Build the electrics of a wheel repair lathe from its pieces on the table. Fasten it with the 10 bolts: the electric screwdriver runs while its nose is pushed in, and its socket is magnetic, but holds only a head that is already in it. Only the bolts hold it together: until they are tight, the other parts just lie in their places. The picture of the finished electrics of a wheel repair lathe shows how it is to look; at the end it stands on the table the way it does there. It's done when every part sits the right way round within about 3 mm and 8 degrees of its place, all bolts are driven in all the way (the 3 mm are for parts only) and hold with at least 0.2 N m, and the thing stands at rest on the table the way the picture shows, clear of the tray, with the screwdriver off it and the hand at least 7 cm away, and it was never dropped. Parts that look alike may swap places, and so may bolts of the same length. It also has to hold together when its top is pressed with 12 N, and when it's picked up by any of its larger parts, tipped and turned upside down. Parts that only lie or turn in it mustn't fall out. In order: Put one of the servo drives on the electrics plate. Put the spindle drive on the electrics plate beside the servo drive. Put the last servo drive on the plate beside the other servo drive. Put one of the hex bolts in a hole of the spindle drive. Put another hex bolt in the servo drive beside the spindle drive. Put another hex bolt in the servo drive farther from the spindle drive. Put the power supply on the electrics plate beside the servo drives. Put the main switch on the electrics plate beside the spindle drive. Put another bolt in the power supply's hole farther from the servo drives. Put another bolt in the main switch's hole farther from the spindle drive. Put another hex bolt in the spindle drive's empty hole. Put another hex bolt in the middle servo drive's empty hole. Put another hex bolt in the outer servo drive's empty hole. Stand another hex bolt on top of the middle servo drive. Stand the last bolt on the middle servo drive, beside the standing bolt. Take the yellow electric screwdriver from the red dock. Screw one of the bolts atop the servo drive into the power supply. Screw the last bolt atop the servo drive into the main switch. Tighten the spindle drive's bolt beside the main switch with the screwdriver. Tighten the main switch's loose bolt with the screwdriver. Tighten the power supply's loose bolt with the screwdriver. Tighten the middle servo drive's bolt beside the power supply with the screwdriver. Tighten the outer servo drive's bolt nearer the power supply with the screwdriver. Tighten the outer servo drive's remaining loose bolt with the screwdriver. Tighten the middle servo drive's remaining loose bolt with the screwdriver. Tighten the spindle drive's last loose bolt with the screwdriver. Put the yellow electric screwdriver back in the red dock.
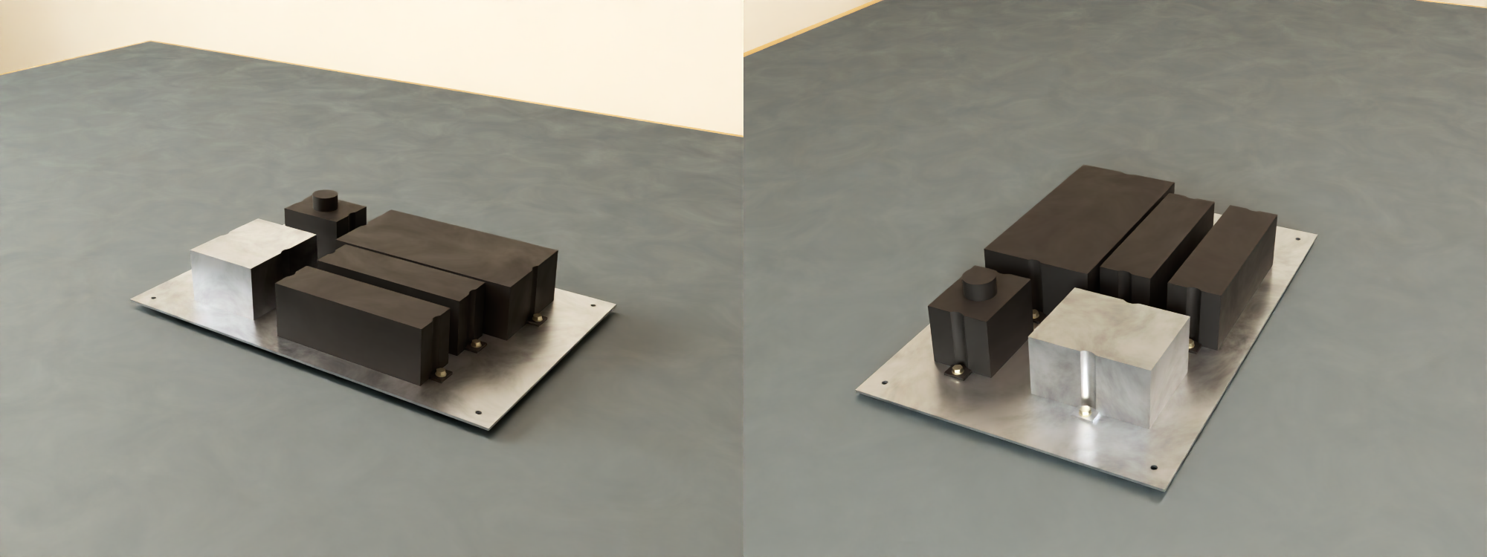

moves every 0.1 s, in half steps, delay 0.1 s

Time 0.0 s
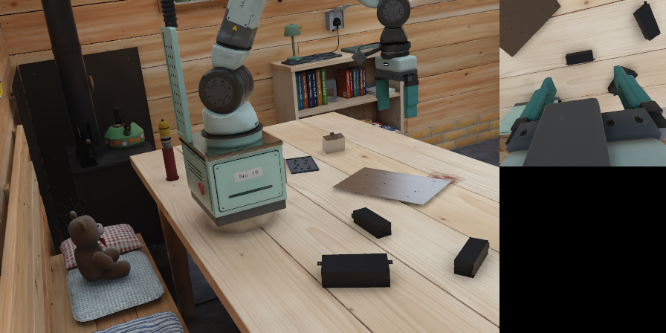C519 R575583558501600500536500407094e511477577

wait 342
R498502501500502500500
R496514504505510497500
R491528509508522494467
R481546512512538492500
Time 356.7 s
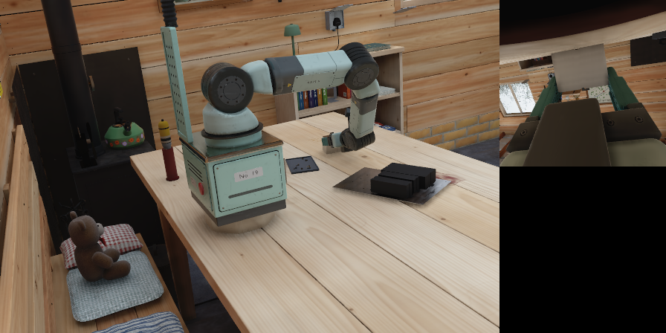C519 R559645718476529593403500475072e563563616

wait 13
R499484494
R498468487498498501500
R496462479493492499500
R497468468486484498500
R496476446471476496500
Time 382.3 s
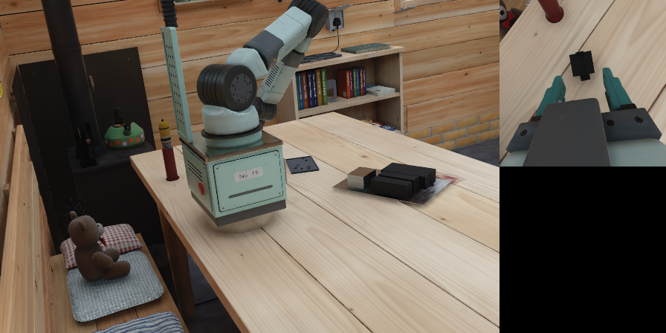C519 R460639685438572529542500591061e536528648

hold
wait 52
R498502501
R489514505
R479528512500498500500
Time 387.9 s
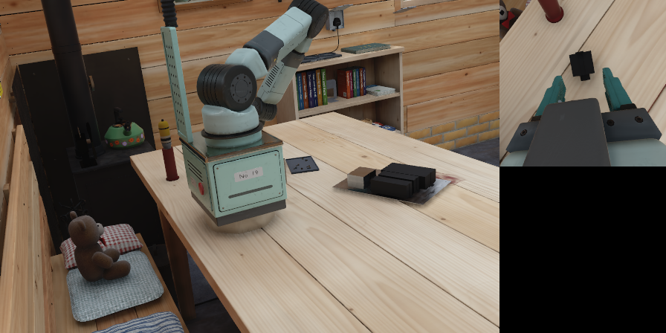C519 R459640685437572529542500591061e536528648

R478534513
R476532510
R479522508
R486514507
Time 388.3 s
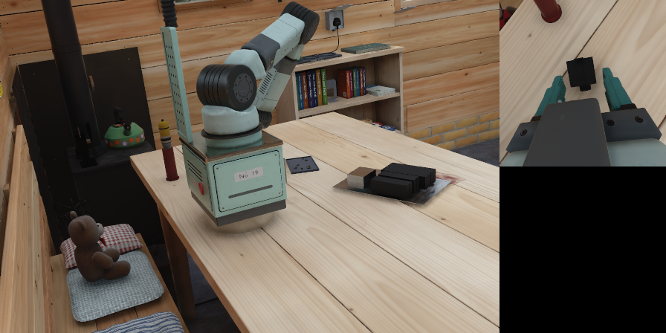C519 R454647687437572529542500591061e530533656

hold
hold
R500500500
hold
hold
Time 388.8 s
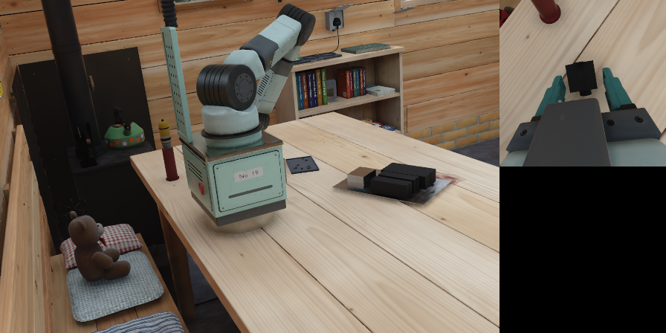C519 R453648688437572529542500591061e527534658

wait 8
R500500500500500500460
R500500500500500500460
R500500500500500500460
R500500500500500500460
R500500500500500500461
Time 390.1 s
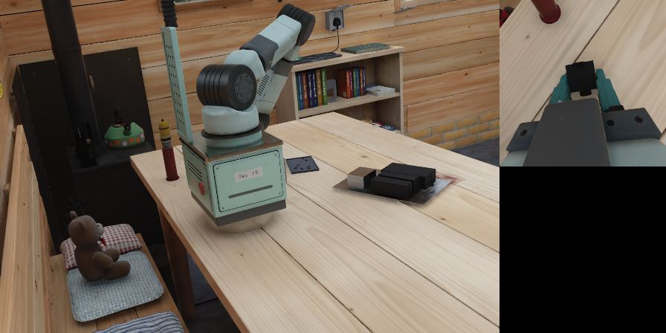C519 R453648688437572529542500591042e527534658

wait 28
R505486502
R513470503499500498500
R537468497493498490500
R566478494486498480500
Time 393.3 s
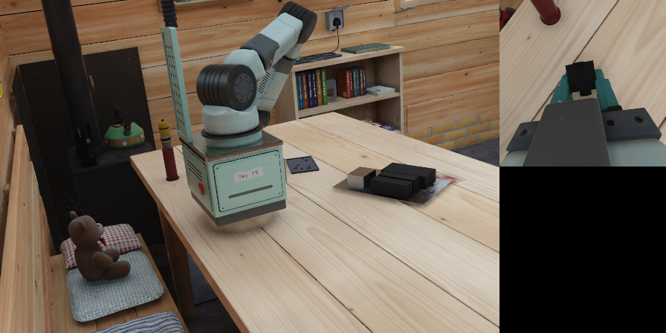C519 R454646688438573529542500591038e529532656

R591488490480498472500
R608490489476498465500
R617490489473498464500
R616494487472500462500
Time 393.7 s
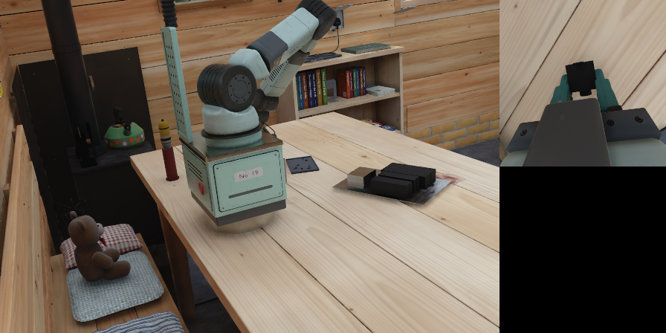C519 R473641686453587516541505591038e541529642

R613496484475500463500
R618494482474500461500
R615496476474502461500
R609496473476502461500
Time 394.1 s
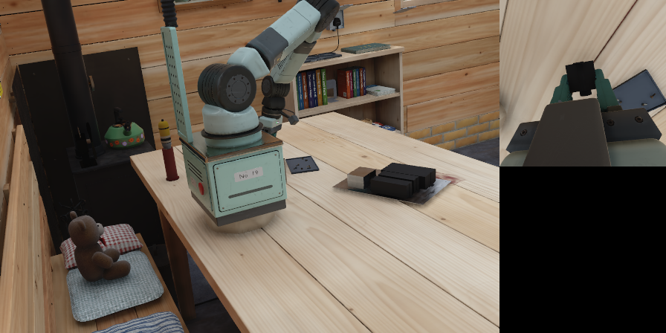C519 R499640683479598497543511590038e541523638

R610496470476504461500
R610494470475504459500
R607494465475504459500
R607494458478506460500e482500518
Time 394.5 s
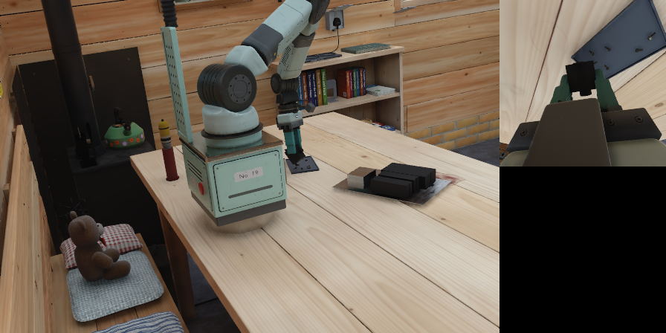C519 R523639676508597479549514586038e536518641

R604492453478506460500
R600488450478506460500
R596486446480506459500
R594486442480506459500
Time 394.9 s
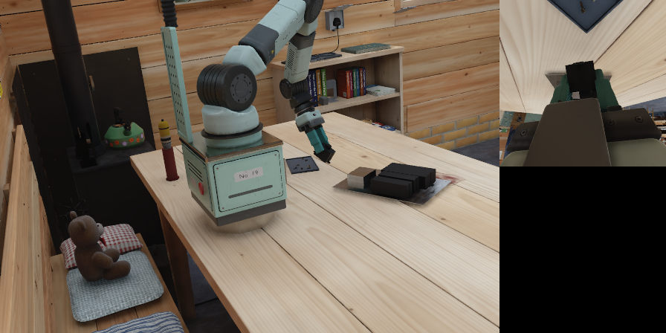C519 R546637666534586462557513581038e532518645

R594488442480506459500
R592490443480506461500
R580496449482506464500e506538517
R570504456487506469500
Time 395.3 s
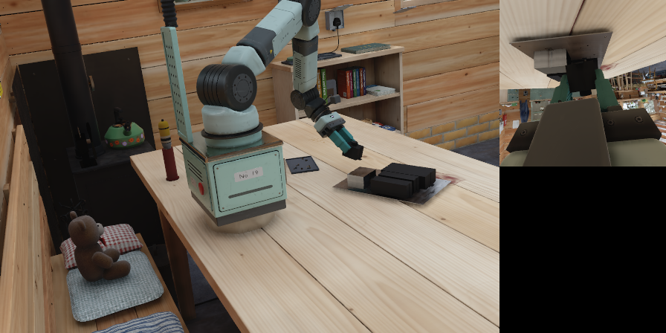C519 R566634653555566449564506576038e531522649

R550510471491504478500
R533514481494502487500
R513510491
R504506496
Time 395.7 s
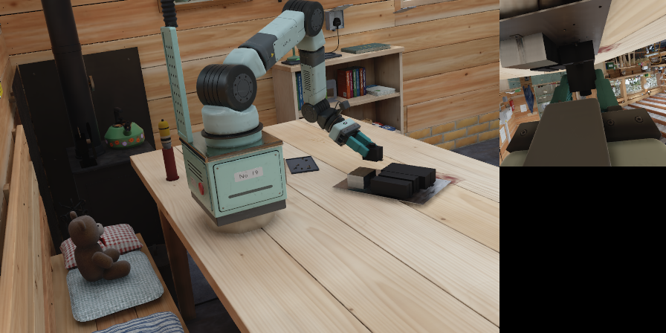C519 R578636646563551442568501574038e533530652

hold
R500500500
hold
R500500500499500498500
hold
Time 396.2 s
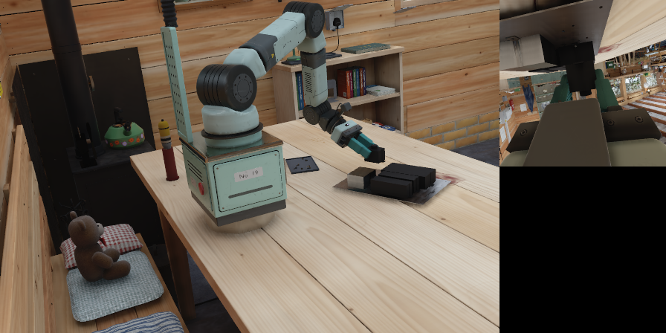C519 R578637646563551442568501574038e533531652

hold
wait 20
R500502500
R501506502502500499500
R503512501
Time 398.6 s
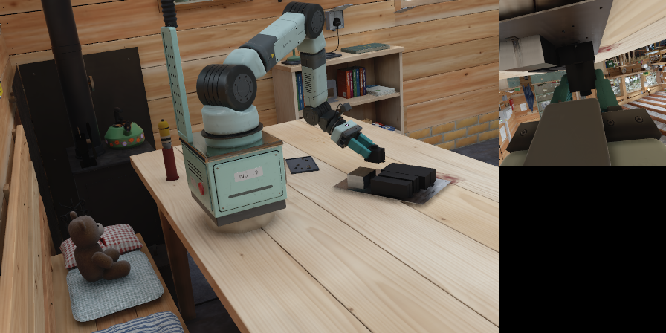C519 R578637646563550441568501574038e533531652

R501520502
R500524500
R500524500
R499524498
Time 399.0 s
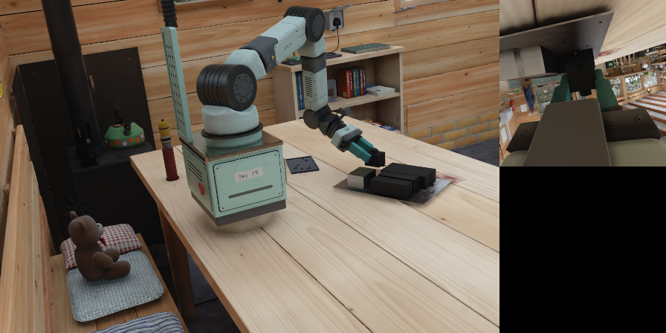C519 R579641646564551442568500574038e534535653

R498524501
R498518501
R500510500
R500502500
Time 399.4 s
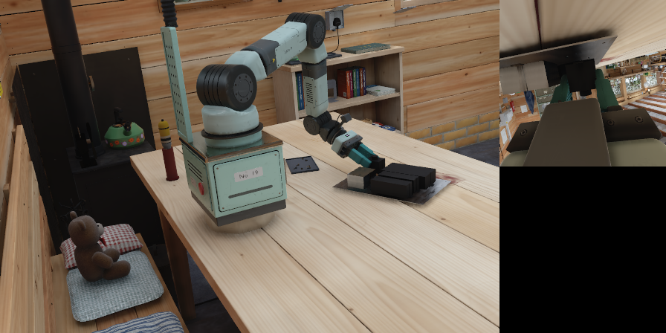C519 R578646646564551442568500574038e534539654

hold
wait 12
R500502500
R502506499
R502508499
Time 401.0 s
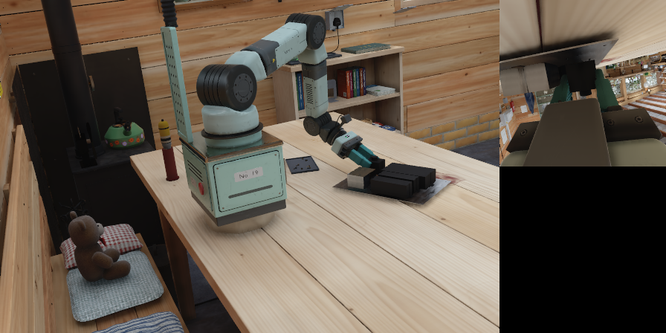C519 R578646646564551442568500574038e534539654

R501508497
R499508498
R500508500
R500510500
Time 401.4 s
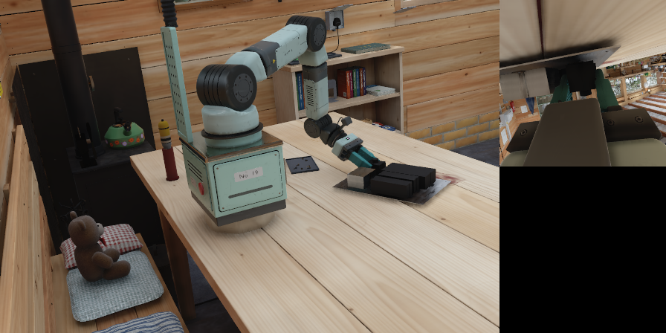C519 R579648645564551442568500574038e534541655

R499508498
R500500500
hold
hold
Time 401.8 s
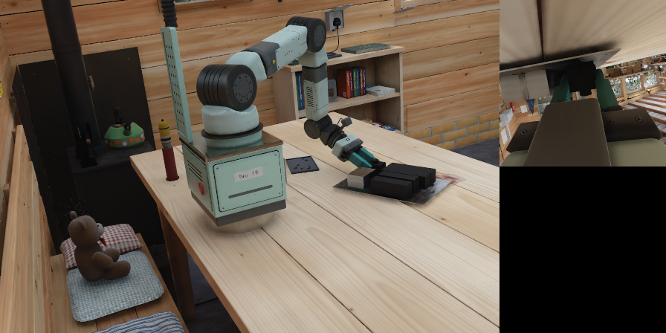C519 R579648645564550442567500574038e534542655

hold
hold
hold
hold
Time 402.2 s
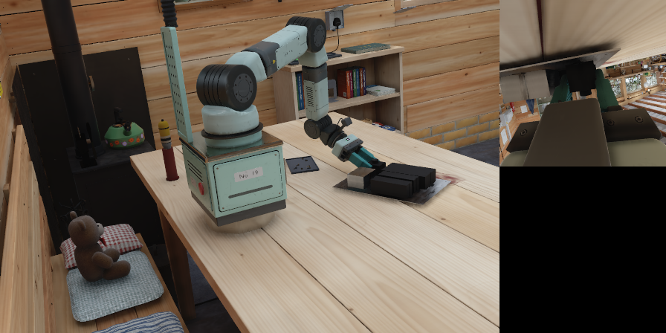C519 R579648645564550442568500574038e534542655

hold
hold
hold
hold
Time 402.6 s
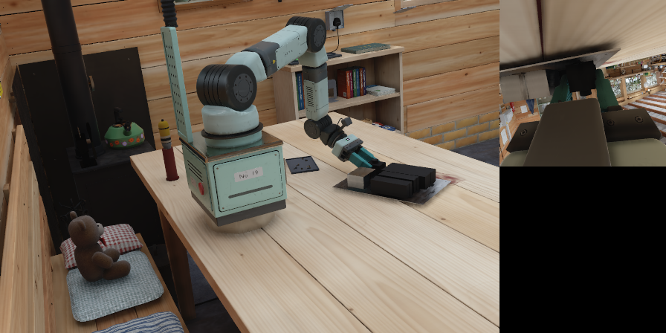C519 R579648645564550442568500574038e534542655

hold
hold
hold
hold
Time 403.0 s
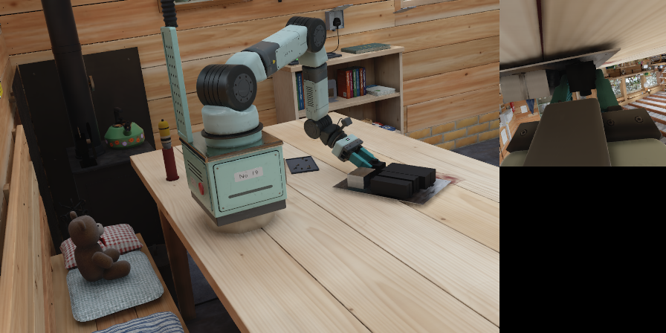C519 R579648645564550442568500574038e534542655

hold
R500500500500500500516
hold
hold
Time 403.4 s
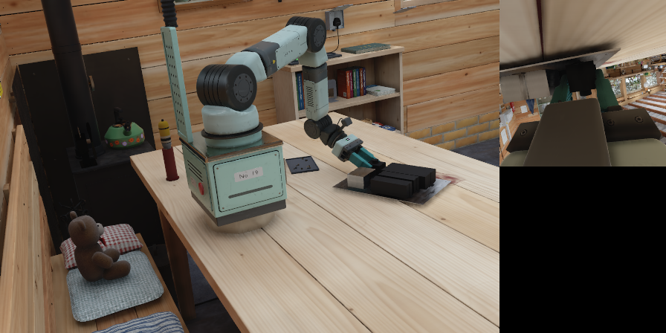C519 R579648645564550442568500574038e534542655

hold
hold
hold
R498498501
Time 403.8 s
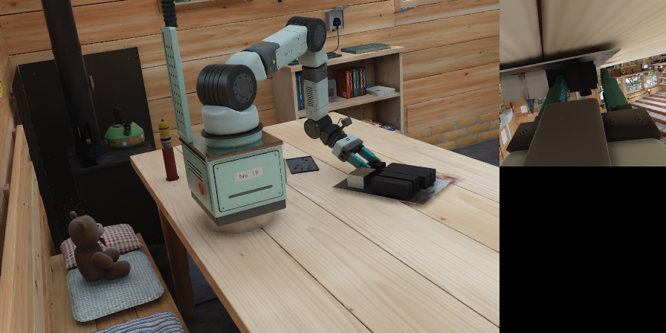C519 R579648645564550442568500574054e534542655

R491494509
R480488519
R468478529
R464474531
